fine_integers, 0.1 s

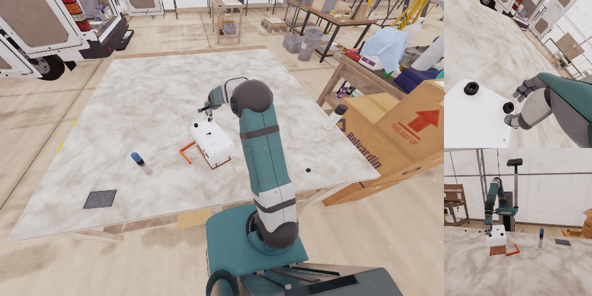R 713 119 229, 0 0 -100, 99 15 0, 40, tips 15 19 124, 24 74 125, 7 74 125. Base. Camera 13 161 846, 59 -10 -80, -17 -99 0
71312,11851,22895,20433,23850,59,4034,1496,1874,12448,2369,7405,12491,652,7411,12516,0,0,0

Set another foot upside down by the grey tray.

71108,11863,23704,20436,23846,53,4014,1510,1874,12453,2366,7412,12488,647,7448,12512,-3,0,-2
